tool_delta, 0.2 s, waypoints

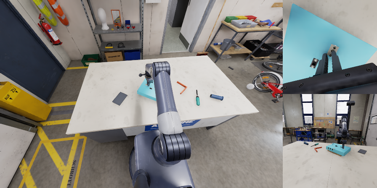R 74 762 681, 0 100 0, -30 0 95, 13. Base. Head -6 54. Camera 842, 0 81 59, 100 0 0

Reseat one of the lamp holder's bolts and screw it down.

R500501500500500476508 B500500500
